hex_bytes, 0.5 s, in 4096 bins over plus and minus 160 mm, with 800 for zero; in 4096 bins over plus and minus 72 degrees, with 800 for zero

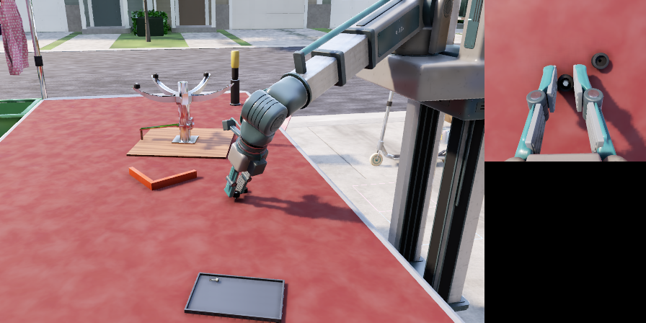R -16 427 927, -27 89 36, 80 0 59, 18. Base. Camera 456, 0 36 93, 100 0 0

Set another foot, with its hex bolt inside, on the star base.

B9E85B53F7CE7FA865DCD800800800
